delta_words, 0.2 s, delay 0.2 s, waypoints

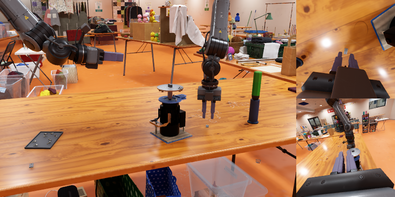R -105 151 1017, 88 15 45, 45 0 -89, 12. L 253 424 1155, 0 100 0, -98 0 22, 23. Base. Camera 1236, 0 29 96, 100 1 0

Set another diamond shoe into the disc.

R near 1 tipaway 0 L down 16 away 1 tipaway 0 B500500499
